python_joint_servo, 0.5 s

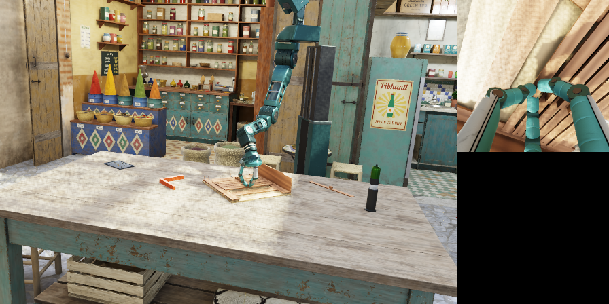R joints -49 26 59 37 -66 112, 341 396 35, -1 -1 -100, 30 -95 0, 8, tips 0 -4 150, 14 8 151, -14 8 152. Torso joints 745. Base. Camera 796 2104 605, -19 -95 -23, -98 18 5
arm.servo_j([-0.858, 0.447, 1.025, 0.644, -1.158, 1.955])
arm.gripper.move(0.008)
arm.move_thumb(0.000, -0.004, 0.150)
arm.move_index(0.014, 0.008, 0.151)
arm.move_middle(-0.014, 0.008, 0.152)
torso.move(0.745)
base.move(0.000, 0.000, 0.000)

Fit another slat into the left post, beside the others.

arm.servo_j([-0.860, 0.436, 1.040, 0.639, -1.154, 1.954])
arm.gripper.move(0.000)
arm.move_thumb(0.000, -0.001, 0.148)
arm.move_index(0.001, 0.003, 0.145)
arm.move_middle(0.001, 0.003, 0.144)
